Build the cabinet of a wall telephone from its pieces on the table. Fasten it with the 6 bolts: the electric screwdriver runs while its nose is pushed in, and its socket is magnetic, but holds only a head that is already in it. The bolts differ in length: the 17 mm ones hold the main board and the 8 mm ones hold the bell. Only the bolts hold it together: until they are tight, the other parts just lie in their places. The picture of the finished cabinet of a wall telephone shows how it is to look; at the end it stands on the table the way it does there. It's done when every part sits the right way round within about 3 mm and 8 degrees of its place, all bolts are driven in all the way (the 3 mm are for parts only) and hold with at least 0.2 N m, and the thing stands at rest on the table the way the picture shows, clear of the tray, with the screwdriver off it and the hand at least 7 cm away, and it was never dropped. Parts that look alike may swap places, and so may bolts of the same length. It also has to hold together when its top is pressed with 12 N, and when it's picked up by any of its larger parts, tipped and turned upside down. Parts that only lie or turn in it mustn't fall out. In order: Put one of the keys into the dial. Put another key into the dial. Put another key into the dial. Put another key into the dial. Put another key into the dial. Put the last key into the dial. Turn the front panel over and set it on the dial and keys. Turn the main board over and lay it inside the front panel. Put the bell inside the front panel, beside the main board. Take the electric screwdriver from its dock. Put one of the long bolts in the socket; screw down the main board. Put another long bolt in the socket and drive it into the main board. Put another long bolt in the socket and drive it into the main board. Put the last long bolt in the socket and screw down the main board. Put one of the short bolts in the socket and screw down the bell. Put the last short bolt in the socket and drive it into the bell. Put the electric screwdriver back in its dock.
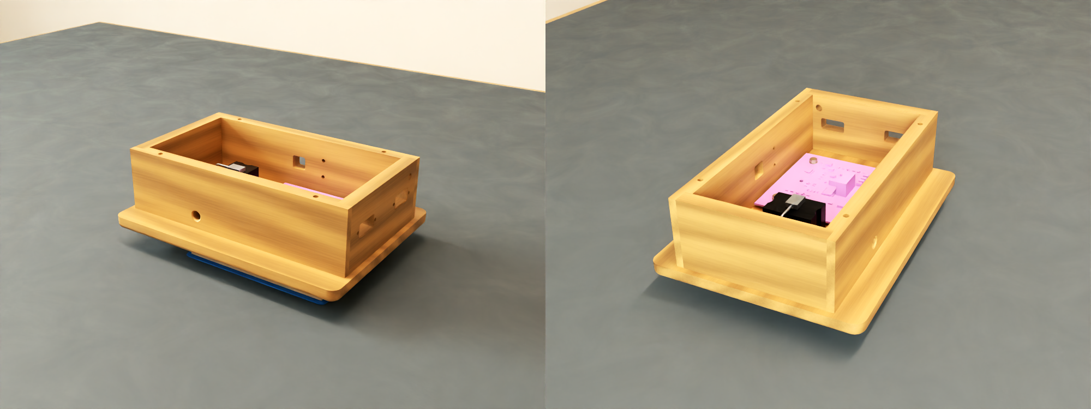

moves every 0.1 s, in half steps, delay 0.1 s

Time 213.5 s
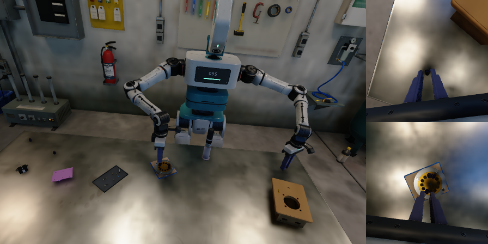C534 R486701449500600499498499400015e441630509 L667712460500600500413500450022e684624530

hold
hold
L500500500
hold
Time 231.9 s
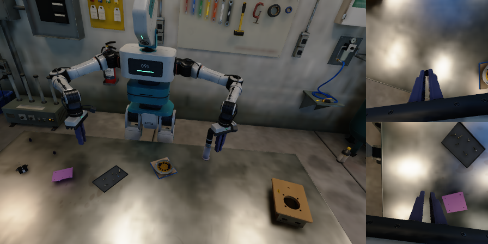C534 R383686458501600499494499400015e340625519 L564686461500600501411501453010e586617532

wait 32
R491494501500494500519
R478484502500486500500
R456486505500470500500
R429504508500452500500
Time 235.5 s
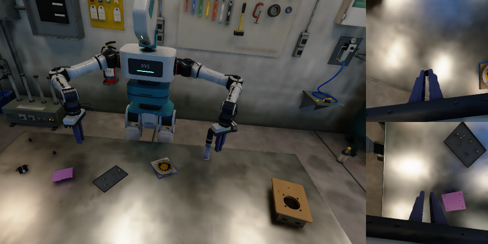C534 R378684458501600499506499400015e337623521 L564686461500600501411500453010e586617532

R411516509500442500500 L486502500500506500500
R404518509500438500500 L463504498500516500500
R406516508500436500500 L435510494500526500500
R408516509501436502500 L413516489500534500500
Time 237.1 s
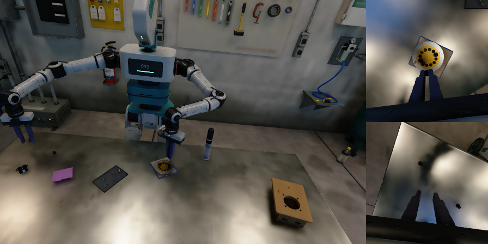C534 R302702467501600501596499529034e326623537 L496700454500600500414500550010e556630499

R490530499 L492528498
L500514500
R500502500 L500502500500500500500
hold
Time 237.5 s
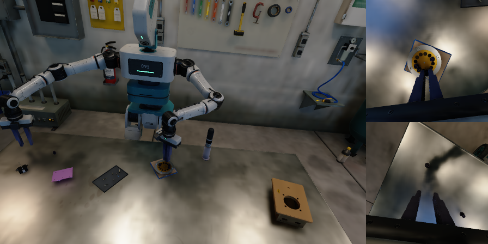C534 R301705467500600501595500533034e327625536 L495704453500600500414500552010e555631499

hold
L500500500
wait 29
L500504500
L498508501
L498512501
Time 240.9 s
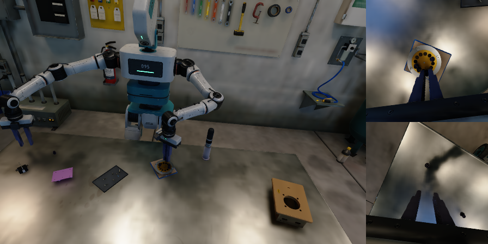C534 R301705467500600501595500532034e327625536 L495704453500600500414500552010e555631499

L498514501
L498514501
L498510501
L498508501
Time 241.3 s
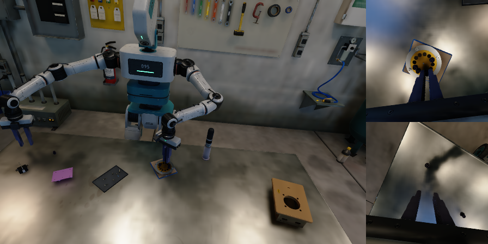C534 R301705467500600501595500532034e327625536 L495707454500600500414500552010e555632499

L498506501
L497506499
hold
L497508499
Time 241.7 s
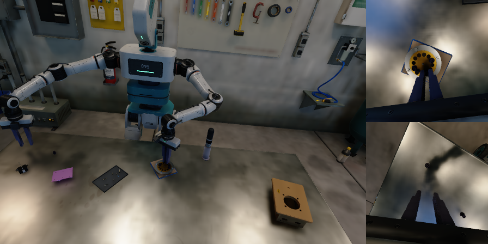C534 R301705467500600501595500532034e327625536 L494708454500600500414500552010e554633499

L497510499500500500500
hold
hold
hold
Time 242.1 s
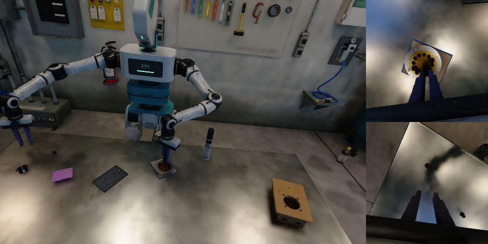C534 R301705467500600500595500532034e327625536 L494708454501600500414501552010e554633499

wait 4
L497506499
L497504499
hold
L496504500
hold
hold
L496504498
L498504497
L501504497
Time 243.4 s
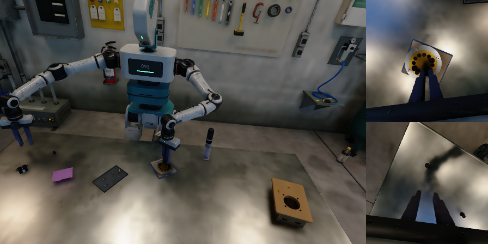C534 R301705467500600500595500532034e327625536 L494708454501600500414501552010e554633499

L502504499
L503502501
L501502502
L499500503
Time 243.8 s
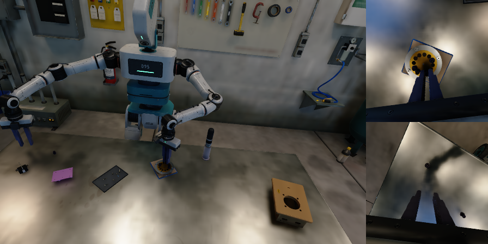C534 R301706467500600501595500532034e327625536 L494708454500600500414500552010e554633499

hold
L498500504
L496500505
L493500504
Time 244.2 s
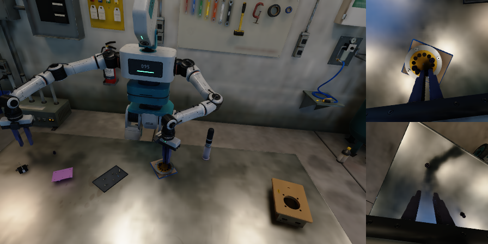C534 R301705467500600501595500532034e327625536 L494708454500600499414501551010e554633500

L492500503
L497500502
L497502502
L498504501
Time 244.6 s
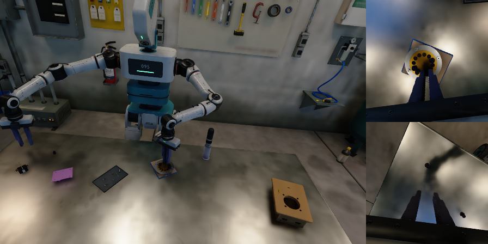C534 R301705467500600501595500532034e327625536 L494708454501600499414501551010e554633499

L498506501
hold
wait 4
L498502501500500500514
L498502501500500500505
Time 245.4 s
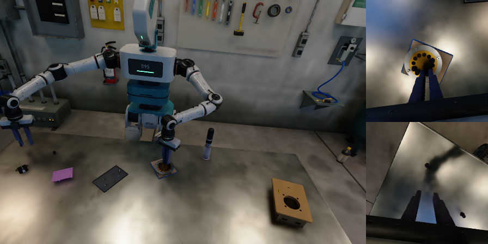C534 R301705467500600501595500532034e327625536 L494709454501600500414501551010e554634500

hold
hold
L498498501
L500484500
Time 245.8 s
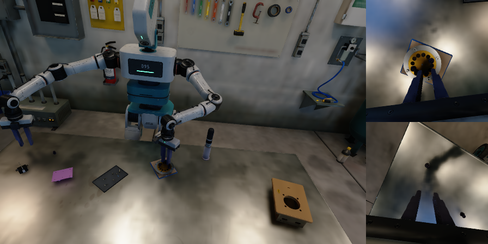C534 R301705467500600501595500532034e327625536 L494709454501600500414501552015e554634499

L500466500
L500462500
L502468499
L500480500
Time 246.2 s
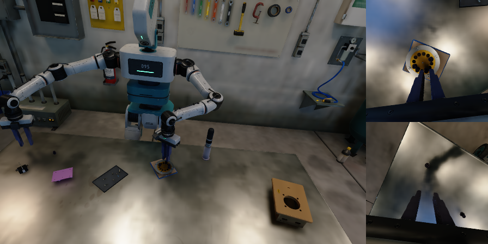C534 R301705467500600501595500532034e327625536 L494702454501600499414501552015e555631499

hold
L500500500
hold
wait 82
R498502504500502500488
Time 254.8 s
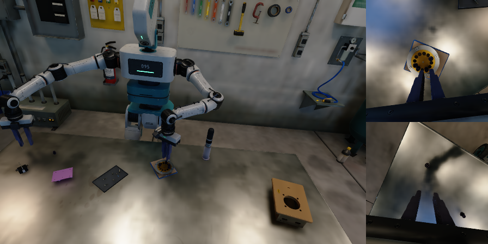C534 R301705467500600501595500532034e327625536 L494701454501600500414501552015e555631499

R488504522500516500500
R475508539500532500500
R469508548500542500500
R470510550500546500500
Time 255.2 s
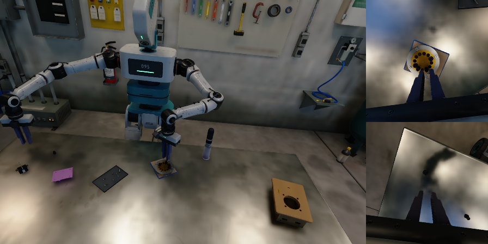C534 R297707472500600501599500517022e325624540 L494701454501600500414501552015e555631499

R472512549499542498500
R474518545499536498500
R482522528502522499500
R494522509
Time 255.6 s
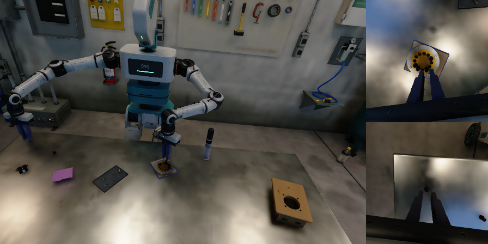C534 R291710483500600500599500487022e322624549 L494701454501600500414501552015e555631499

R498516501
R499508503500500500478
hold
hold
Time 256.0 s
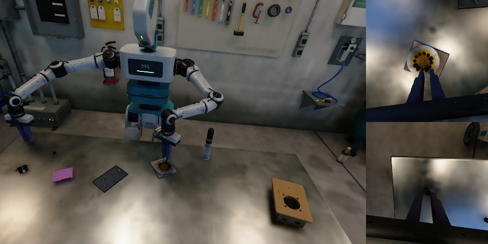C534 R291713483501600501599499485021e322625549 L494701454501600500414501552015e555631499

hold
hold
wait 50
R500498500 L500498500
R500482500 L500486500
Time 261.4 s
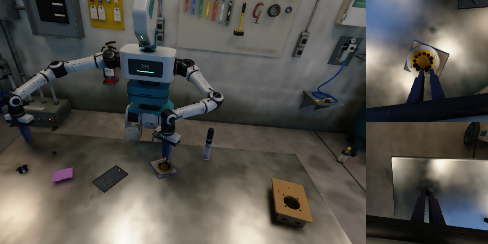C534 R291713483501600501599499486010e322625549 L494701454501600500414501552015e555631499

R500460500 L499470503
R500436500e491470513 L501460521
R500422500 L501456539e523478509
R503420501 L503458550
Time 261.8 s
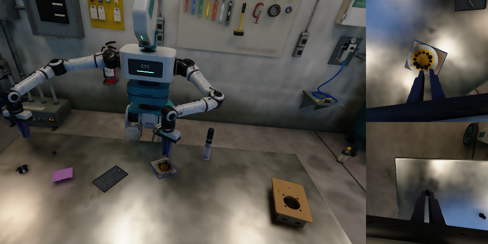C534 R291705483501600500599499486010e321621551 L494696456501600499414501552015e556629499

R503430501 L506466551
R500446500 L505476542
R499458498 L505482530
R499476498 L502490518
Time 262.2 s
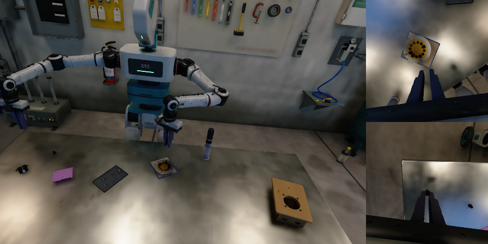C534 R291688483501600500599499486010e320616553 L495687467500600499414501552015e562625503

L502496506
hold
hold
hold
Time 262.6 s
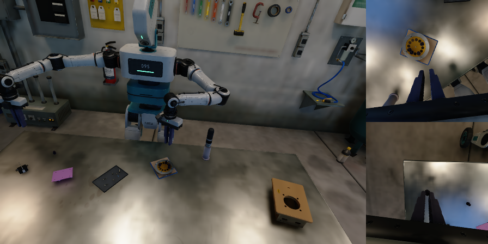C534 R291686483501600501599499486010e320616553 L495686468501600499414501551015e562625503

hold
B500500502
R505500490500498500500 L507500503 B500500510
R518500472500494500500 L519500507500496500500 B500500523
R532498453501492502500 L532502513500492500500 B500500537
